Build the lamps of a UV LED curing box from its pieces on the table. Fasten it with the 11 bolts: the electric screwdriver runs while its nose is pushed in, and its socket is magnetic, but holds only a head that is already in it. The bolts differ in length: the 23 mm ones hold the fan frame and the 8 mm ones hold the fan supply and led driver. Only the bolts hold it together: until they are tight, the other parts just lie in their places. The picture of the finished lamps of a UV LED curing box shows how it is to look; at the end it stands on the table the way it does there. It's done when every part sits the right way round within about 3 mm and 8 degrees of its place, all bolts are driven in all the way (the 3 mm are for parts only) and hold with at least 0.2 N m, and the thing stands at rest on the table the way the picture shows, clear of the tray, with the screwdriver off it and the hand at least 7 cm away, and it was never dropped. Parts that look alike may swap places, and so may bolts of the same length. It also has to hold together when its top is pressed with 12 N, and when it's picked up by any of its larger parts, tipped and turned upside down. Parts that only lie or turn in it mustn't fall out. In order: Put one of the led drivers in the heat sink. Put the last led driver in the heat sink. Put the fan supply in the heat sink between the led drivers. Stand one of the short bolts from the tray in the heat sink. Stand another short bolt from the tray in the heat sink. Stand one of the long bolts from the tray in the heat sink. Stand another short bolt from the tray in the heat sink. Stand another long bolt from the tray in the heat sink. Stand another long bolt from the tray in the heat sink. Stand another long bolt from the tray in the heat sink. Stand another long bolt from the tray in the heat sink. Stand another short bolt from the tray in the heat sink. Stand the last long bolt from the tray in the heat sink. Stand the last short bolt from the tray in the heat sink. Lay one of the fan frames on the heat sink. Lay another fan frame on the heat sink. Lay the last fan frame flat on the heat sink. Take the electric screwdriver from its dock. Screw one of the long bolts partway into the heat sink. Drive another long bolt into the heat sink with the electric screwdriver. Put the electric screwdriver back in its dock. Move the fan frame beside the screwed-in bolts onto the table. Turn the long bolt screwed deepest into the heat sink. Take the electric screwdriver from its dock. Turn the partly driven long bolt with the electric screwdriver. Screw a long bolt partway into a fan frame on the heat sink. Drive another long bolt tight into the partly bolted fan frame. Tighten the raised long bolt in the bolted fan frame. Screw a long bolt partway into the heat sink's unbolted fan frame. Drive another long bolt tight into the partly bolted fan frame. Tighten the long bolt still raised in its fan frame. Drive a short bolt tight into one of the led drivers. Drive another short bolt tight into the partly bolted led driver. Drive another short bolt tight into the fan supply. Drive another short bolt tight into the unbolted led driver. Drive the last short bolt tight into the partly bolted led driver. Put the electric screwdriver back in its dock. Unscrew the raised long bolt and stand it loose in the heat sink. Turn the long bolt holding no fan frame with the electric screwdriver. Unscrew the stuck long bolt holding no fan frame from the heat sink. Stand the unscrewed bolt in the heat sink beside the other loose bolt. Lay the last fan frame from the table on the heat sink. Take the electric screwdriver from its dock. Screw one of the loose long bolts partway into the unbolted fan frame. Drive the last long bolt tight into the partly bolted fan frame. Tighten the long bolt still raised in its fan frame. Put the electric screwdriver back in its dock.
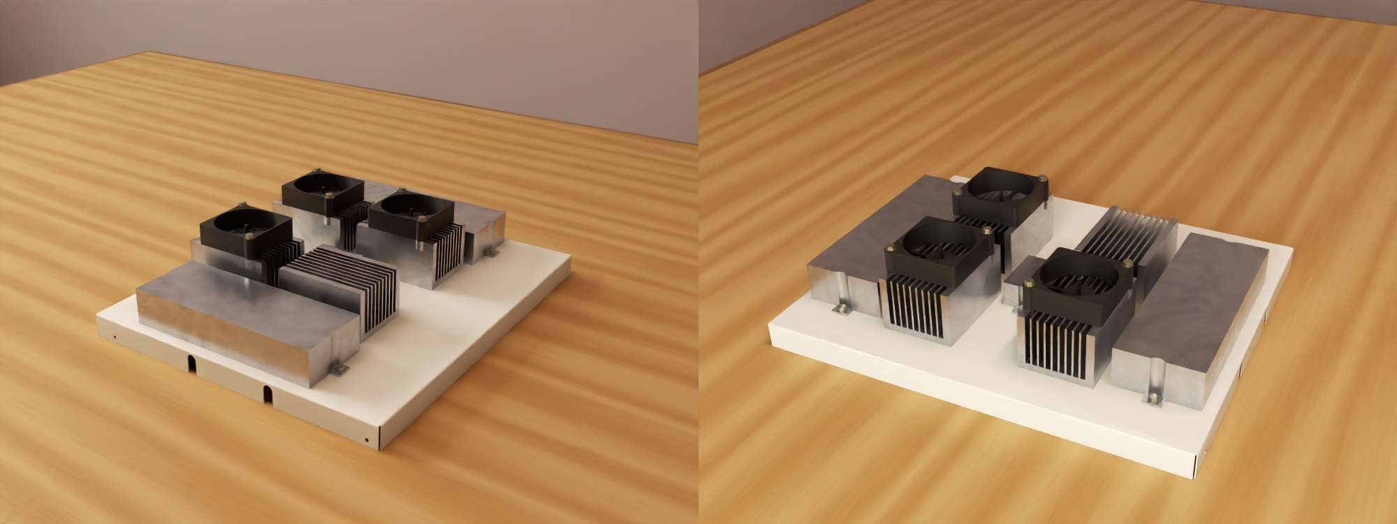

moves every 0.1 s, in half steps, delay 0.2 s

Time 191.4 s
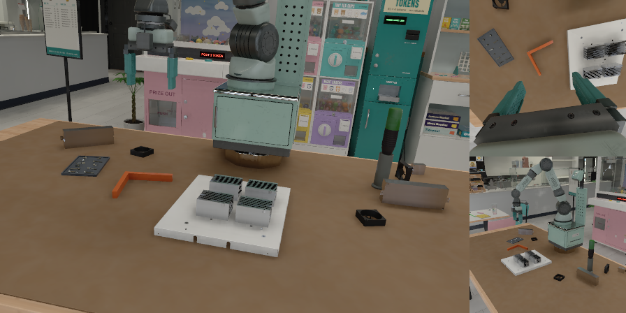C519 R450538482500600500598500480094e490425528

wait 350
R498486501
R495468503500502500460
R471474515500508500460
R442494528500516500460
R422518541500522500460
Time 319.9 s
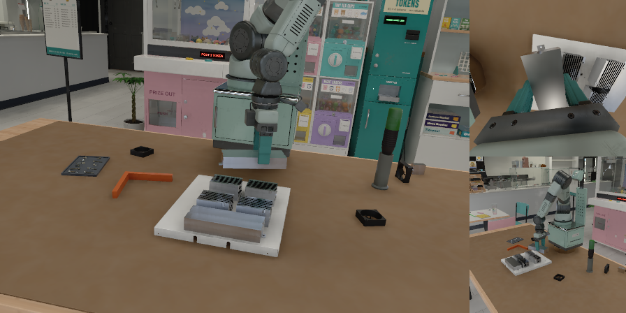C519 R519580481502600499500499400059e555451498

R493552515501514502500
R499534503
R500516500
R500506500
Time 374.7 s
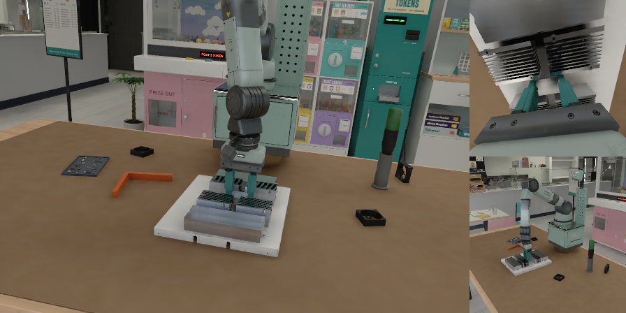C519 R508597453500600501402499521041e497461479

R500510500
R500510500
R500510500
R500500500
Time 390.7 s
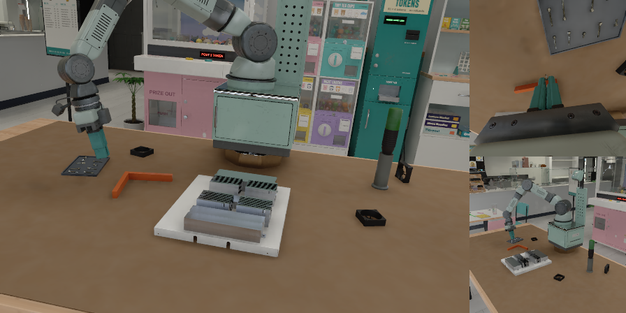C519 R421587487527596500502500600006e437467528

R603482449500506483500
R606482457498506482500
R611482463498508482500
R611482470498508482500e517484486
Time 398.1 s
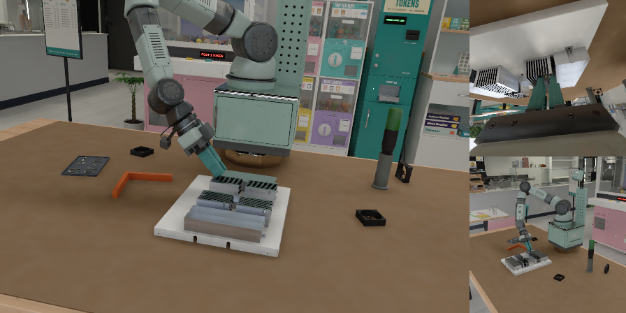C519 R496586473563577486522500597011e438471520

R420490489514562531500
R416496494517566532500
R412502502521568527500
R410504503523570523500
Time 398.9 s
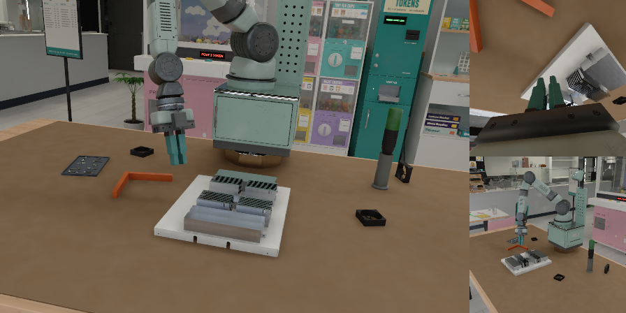C519 R465583472514596476588499548011e458450513

R404508529517576503500
R405510531513574501500
R405512538507576500500e502520474
R407512544504576499500
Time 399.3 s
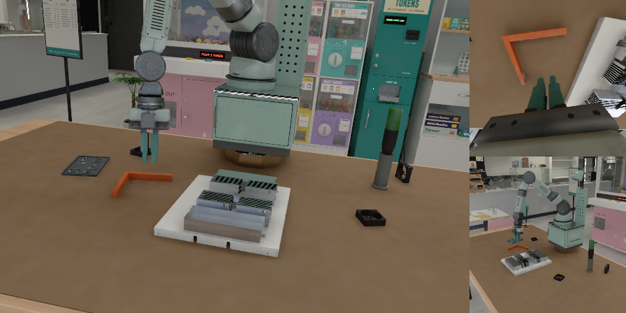C519 R445585477500599485600499496011e464450506

R408514553503576501500
R410514556501576502500
R416516562500576500500
R418518568500576500500
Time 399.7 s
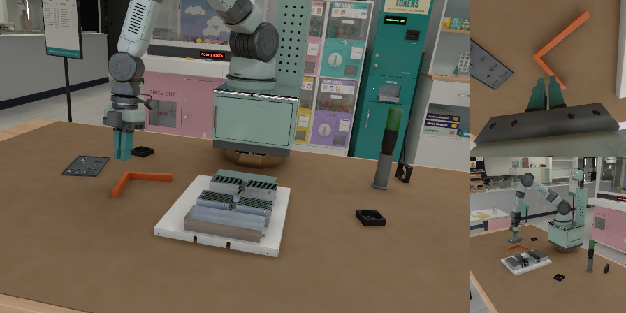C519 R426587486494599490584500445011e461455503

R420520571500574500500
R423520572501572502500
R434522567501564502500
R449524557500552500500
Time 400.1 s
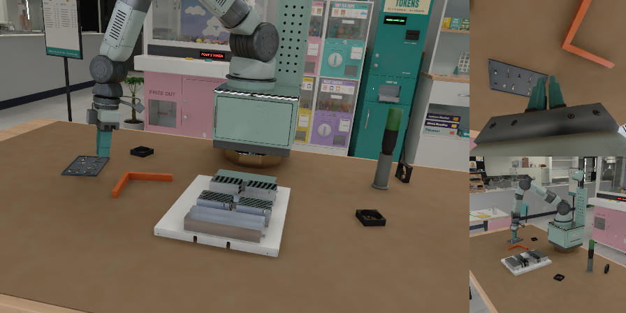C519 R409591500490599494543499410011e454463503

R466530543500538500500
R481532522500520500500
R491526511501508502500
R495514503
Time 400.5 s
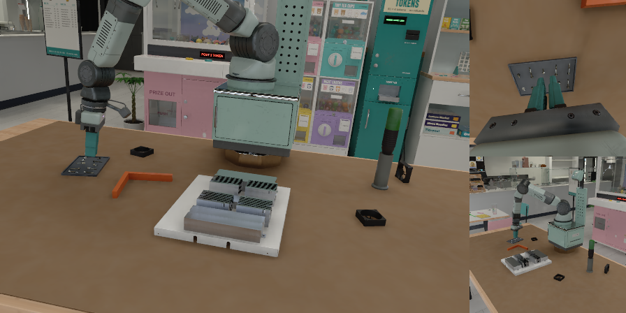C519 R400597511489599498510500401011e449470503

R502508499
R502508499
R502508499
R500506500
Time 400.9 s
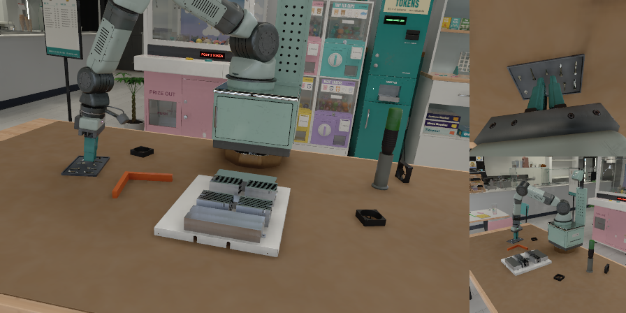C519 R399600511488599499508500400011e448472504

hold
hold
hold
hold
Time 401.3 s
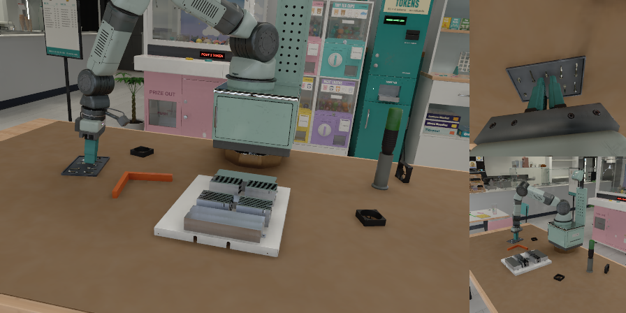C519 R399601511488599499509500400011e447472504

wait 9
R500504500
R500510500
R500514500499498498500
R500516500
R500512500
hold
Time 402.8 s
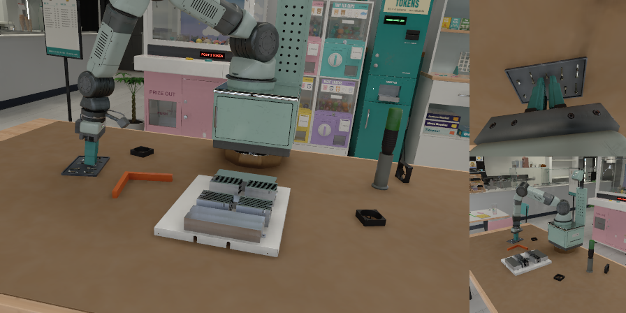C519 R399603512488599499509500400011e446474505

hold
R500502500500500500495
hold
hold
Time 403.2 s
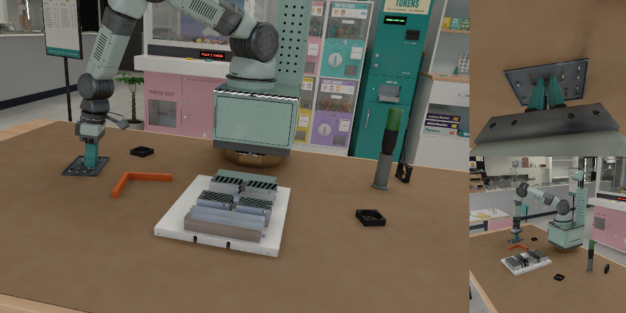C519 R399604512489599499510500400009e446474505

R501502497
hold
R502502499500500500497
hold
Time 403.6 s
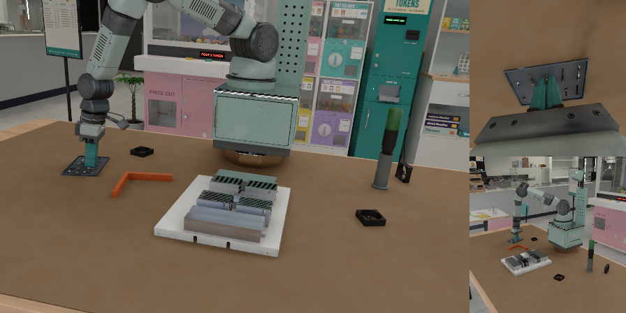C519 R399604511489599499510500400006e446475505

hold
R500502500
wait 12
R500496500
R502478499
R507462488499494503500
R520454469499476503500
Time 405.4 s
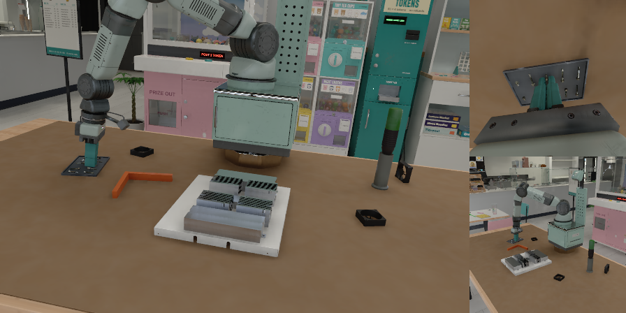C519 R399603512489599499510500400006e446473505

R538456450500456500500e538456488
R554462434501440497500
R567468428502430499500
R574472428500426500500
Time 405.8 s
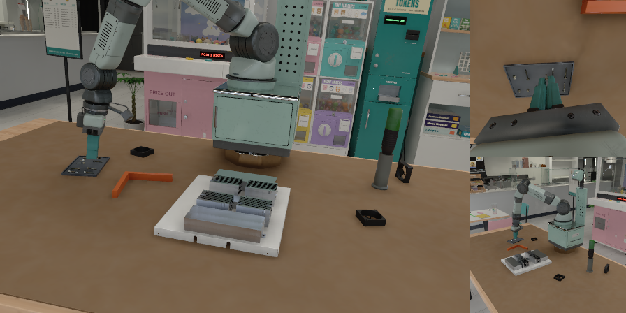C519 R405594504488599496531499405006e453464503

R580474429500426500500
R585478430500424500500
R590480434500422500500
R589480442499424498500
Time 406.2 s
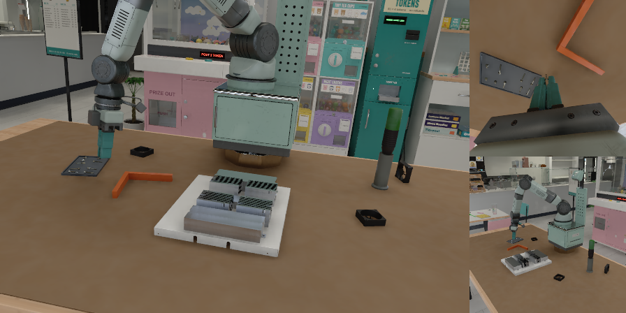C519 R420588489492599491574500433006e461456503

R589482449499424498500
R589482454496424501500
R590484458491424501500
R588486462486426497500
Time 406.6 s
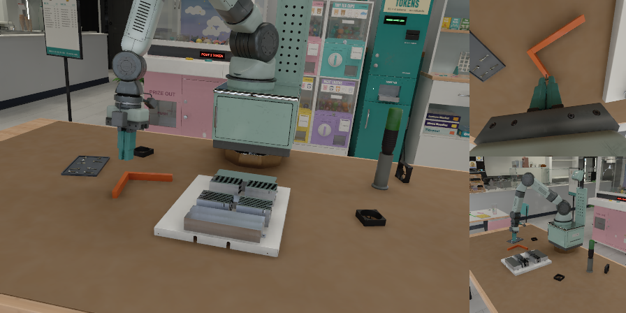C519 R439584478498599487599500483006e466450504

R588488466484428494500
R595490472480426492500
R595490476478428489500
R593490480476430483500
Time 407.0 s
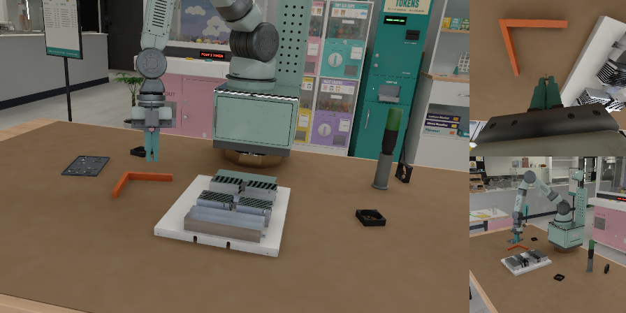C519 R457582470508597479593499536006e462448511

R594492485476430480500e445532533
R594496492478430474500
R591500496480432470500
R585504500484436465500
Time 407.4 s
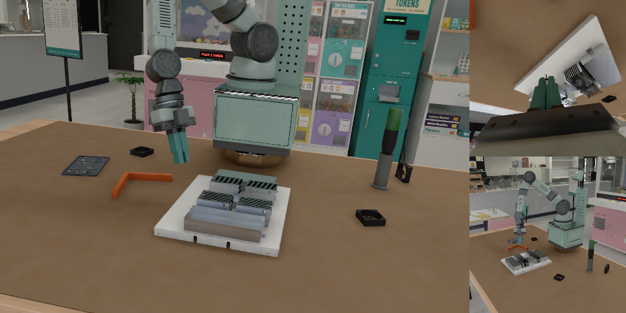C519 R477580466532591474563500577006e451454517

R575510504487444467500
R548520506493462478500
R522524504497482488500
R508518502
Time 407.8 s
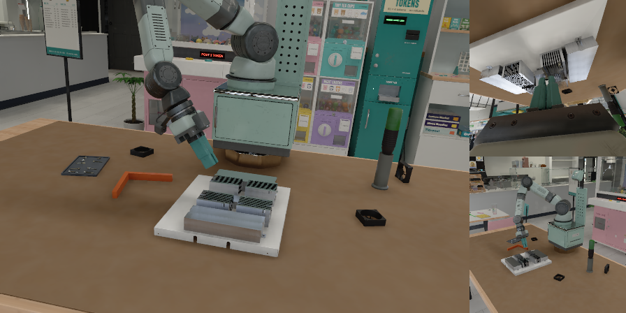C519 R493581467560579485526499597006e442467516

R503510501
R500506500500500500500
R499506498
R500506500
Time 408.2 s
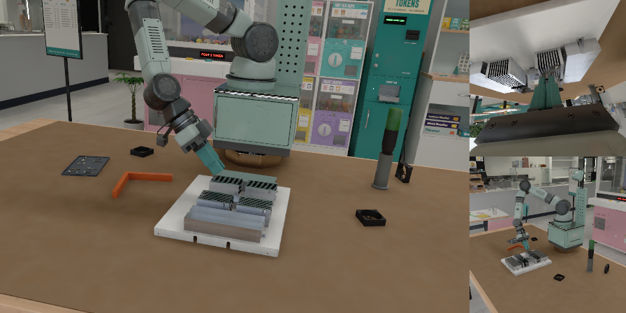C519 R495584467563576487521500598006e441471515

R500504500
hold
hold
hold
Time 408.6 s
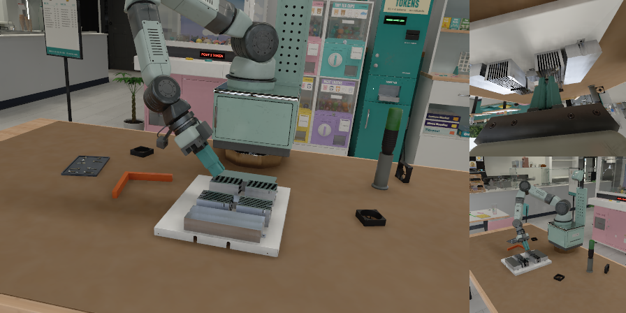C519 R495585467563576487521500598006e440472515

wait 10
R500504500500494500500
R498506501500488500500
R498508501500488500500
R498508501
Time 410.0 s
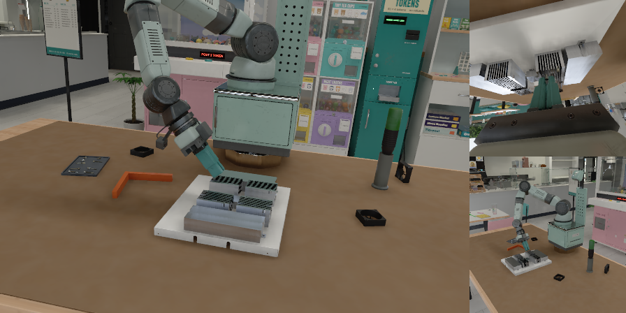C519 R495586467564576489517500599006e441472514

R502508499
R502508499
R500508500
R500508500
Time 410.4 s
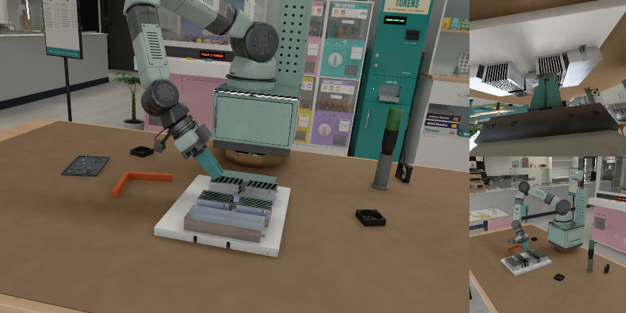C519 R495588467564576491515500599006e441474513

R500500500
hold
hold
hold
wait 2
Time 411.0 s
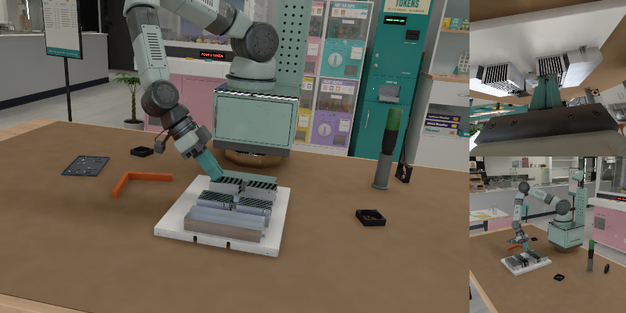C519 R495588467564576491515500599006e441474513

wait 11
R500500500500500500505
hold
hold
hold
R500498500
R496484498499504503500
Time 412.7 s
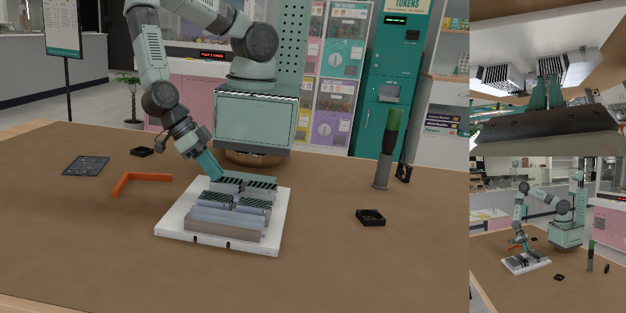C519 R495588467564576491515500599011e441474513

R488468496502510506500
R461468493505532518500
R436480491509552528500
R418490490513566533500
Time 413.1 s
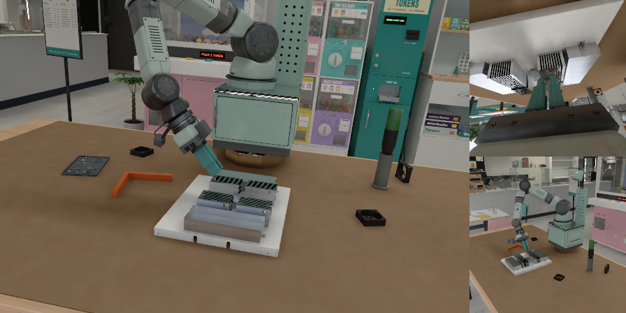C519 R492583466558580486524499597011e443467515

R416498494516570530500
R412502499521572527500
R410504503523572523500
R406504508522574519500
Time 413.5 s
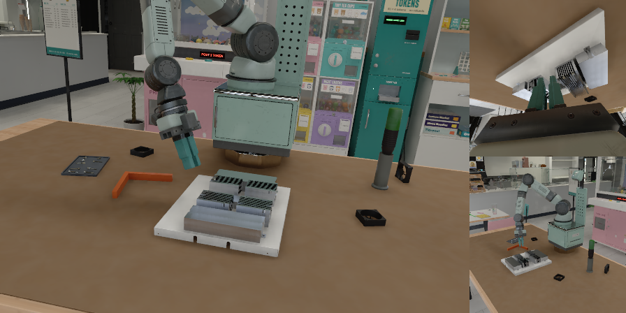C519 R475582465530592474567499574011e453454515

R406504515522574514500
R408504522521574510500
R409504523519576506500
R408508529515576504500
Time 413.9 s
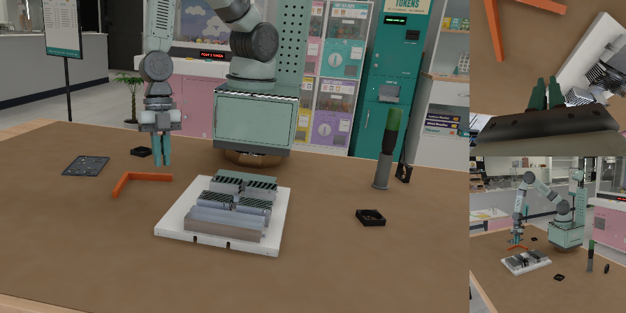C519 R455583468507598480596499529011e464450507

R410510535513576501500e518518463
R411514539507578500500
R413514543503578501500
R412516548501578502500
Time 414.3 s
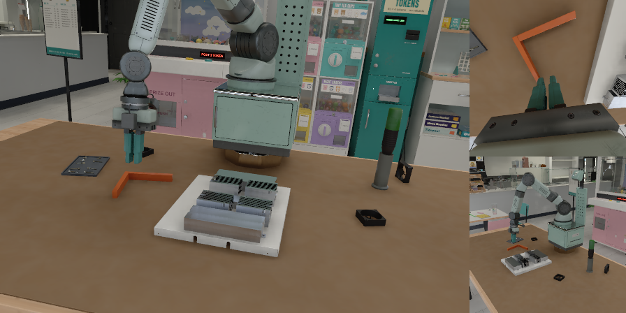C519 R437585474497599488597499474011e467453500

R412516553500580500500
R416516555500578500500
R418518561500578500500e478538486
R420520567500578500500
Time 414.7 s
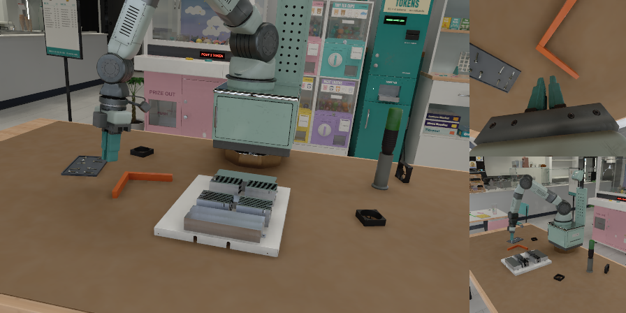C519 R418588485491599491567499426011e462458499

R424522569500576500500
R431526566501568502500
R443530558501558502500
R462532540500538500500
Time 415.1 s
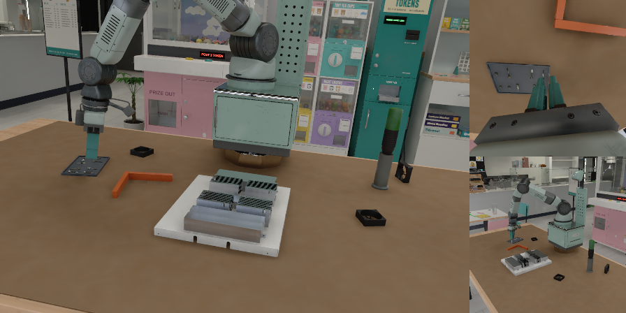C519 R403593498488599497520500402011e457468497

R480532521500520500500
R493522507500508500500
R498512504
R499506503
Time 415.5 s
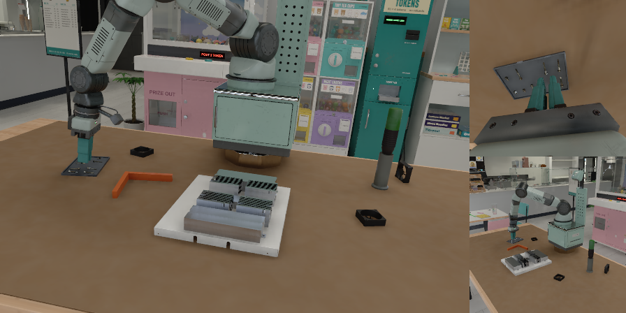C519 R397599504488599500501500400011e452475497

R500506500
R500506500
R500506500
hold
